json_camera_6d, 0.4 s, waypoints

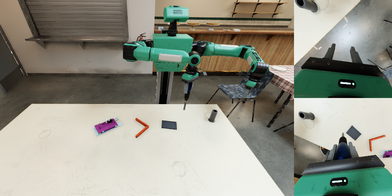R 268 -50 878, 1 84 54, -76 36 -54, 37. L 734 -23 990, -1 82 57, 75 -36 55, 50. Base. Camera 1510, 1 -83 -56
{"right": {"position": [0.268, -0.050, 0.878], "rotation": [0.650, 0.406, -0.642, -0.760, 0.355, -0.544], "gripper": 0.037}, "left": {"position": [0.734, -0.023, 0.990], "rotation": [-0.658, -0.433, 0.616, 0.753, -0.364, 0.549], "gripper": 0.050}, "base": [0.000, 0.000, 0.000]}

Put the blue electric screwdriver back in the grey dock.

{"right": {"position": [0.268, -0.051, 0.878], "rotation": [0.650, 0.406, -0.643, -0.760, 0.356, -0.544], "gripper": 0.000}, "left": {"position": [0.734, -0.024, 0.990], "rotation": [-0.659, -0.437, 0.612, 0.752, -0.362, 0.551], "gripper": 0.050}, "base": [0.000, 0.068, 0.001]}
